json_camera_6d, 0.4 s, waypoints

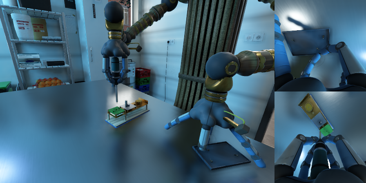R -102 -59 614, -2 95 31, -60 24 -76, 24, tips 0 -21 178, 21 0 178, -1 23 178, -23 -1 178. L 243 195 456, -1 95 32, -62 24 -75, 8, tips 0 14 163, 146 0 157, 0 -13 163, -146 0 157. Base. Camera 345, 1 -95 -32
{"right": {"position": [-0.102, -0.059, 0.614], "rotation": [0.800, 0.203, -0.565, -0.600, 0.236, -0.764], "gripper": 0.024, "thumb": [0.000, -0.021, 0.178], "index": [0.021, 0.000, 0.178], "middle": [-0.001, 0.023, 0.178], "ring": [-0.023, -0.001, 0.178]}, "left": {"position": [0.243, 0.195, 0.456], "rotation": [0.788, 0.200, -0.582, -0.615, 0.244, -0.750], "gripper": 0.008, "thumb": [0.000, 0.014, 0.163], "index": [0.146, 0.000, 0.157], "middle": [0.000, -0.013, 0.163], "ring": [-0.146, 0.000, 0.157]}, "base": [0.000, 0.000, 0.000]}

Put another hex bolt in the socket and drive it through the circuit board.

{"right": {"position": [-0.102, -0.044, 0.620], "rotation": [0.799, 0.203, -0.565, -0.600, 0.236, -0.764], "gripper": 0.009, "thumb": [0.002, 0.007, 0.160], "index": [-0.018, 0.000, 0.149], "middle": [-0.001, -0.016, 0.150], "ring": [0.016, 0.000, 0.149]}, "left": {"position": [0.243, 0.195, 0.456], "rotation": [0.788, 0.200, -0.582, -0.615, 0.243, -0.750], "gripper": 0.008, "thumb": [0.000, 0.014, 0.163], "index": [0.146, 0.000, 0.157], "middle": [0.000, -0.014, 0.163], "ring": [-0.145, 0.000, 0.158]}, "base": [0.000, 0.000, 0.000]}
